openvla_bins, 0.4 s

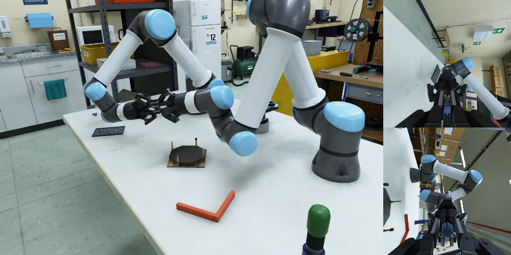R -140 -81 1101, 82 -9 -57, -26 -94 -23, 29. L -123 -73 1050, -81 8 58, -27 -93 -24, 10. Camera 1295, -5 -92 -38

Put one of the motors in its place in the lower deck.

125 128 131 128 128 128 84 131 127 126 128 128 128 0
